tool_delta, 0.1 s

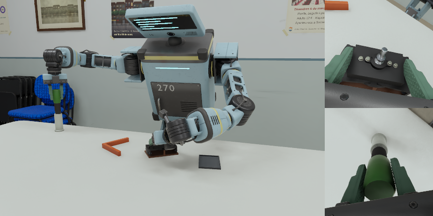R -544 219 1334, 0 100 1, 89 0 46, 37. L -3 345 1006, -27 46 84, 95 0 31, 79. Base. Camera 397, 0 20 98, 100 0 0

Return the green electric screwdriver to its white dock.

R500501500500499500533 L499501500500499499515 B500500500
